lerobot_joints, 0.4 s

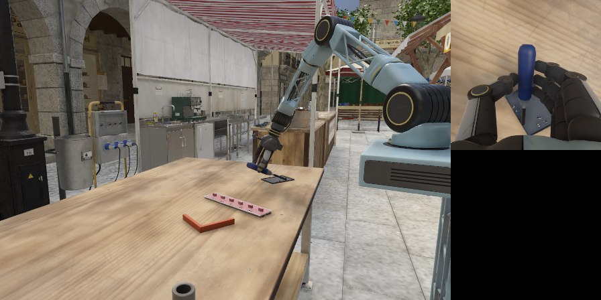R joints 44 50 9 94 29 31 -2, 718 -379 834, 33 19 -93, 50 -87 -1, 25, tips 0 -26 175, 30 23 178, 0 23 177, -30 23 177. Torso joints 512. Base. Camera 82 1012 1177, 51 -84 -16, -86 -52 0
{"j1.pos": 43.6, "j2.pos": 50.4, "j3.pos": 8.9, "j4.pos": 94.3, "j5.pos": 28.5, "j6.pos": 30.6, "j7.pos": -2.5, "grip.pos": 17, "thumb_x.pos": 0.0, "thumb_y.pos": -25.6, "thumb_z.pos": 175.3, "index_x.pos": 30.3, "index_y.pos": 22.9, "index_z.pos": 177.7, "middle_x.pos": 0.0, "middle_y.pos": 22.9, "middle_z.pos": 177.5, "ring_x.pos": -30.3, "ring_y.pos": 23.1, "ring_z.pos": 177.4, "t1.pos": 512.0, "forward.pos": 0.0, "left.pos": 0.0, "turn_left.pos": 0.0}

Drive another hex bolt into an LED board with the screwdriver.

{"j1.pos": 45.3, "j2.pos": 50.5, "j3.pos": 9.6, "j4.pos": 94.1, "j5.pos": 28.1, "j6.pos": 31.4, "j7.pos": -4.7, "grip.pos": 7, "thumb_x.pos": 0.0, "thumb_y.pos": -2.1, "thumb_z.pos": 166.2, "index_x.pos": 30.3, "index_y.pos": 9.7, "index_z.pos": 173.3, "middle_x.pos": 0.0, "middle_y.pos": 9.7, "middle_z.pos": 172.8, "ring_x.pos": -30.3, "ring_y.pos": 9.9, "ring_z.pos": 173.3, "t1.pos": 512.0, "forward.pos": 0.0, "left.pos": 0.0, "turn_left.pos": 0.0}
